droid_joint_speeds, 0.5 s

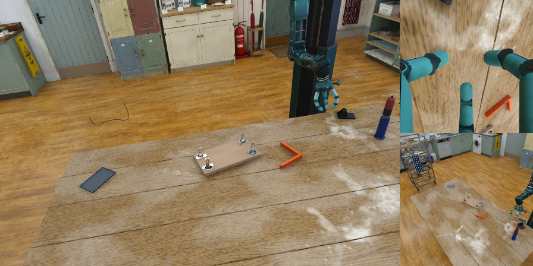R joints -64 -3 106 19 -108 29, 198 321 80, 22 45 -86, 76 47 44, 52, tips 0 -34 152, 30 17 152, -29 17 152. Torso joints 755. Base. Camera 1447 1013 870, -43 -70 -56, -81 58 -11

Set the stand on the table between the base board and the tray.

[-0.07, 0.01, -0.06, 0.68, 0.46, 1.22, 0.65, 0.000, 0.000, 0.000, 0.000, 0.000, 0.000, 0.000, 0.000, 0.000, 0.000, 0.000, 0.000, 0.000]
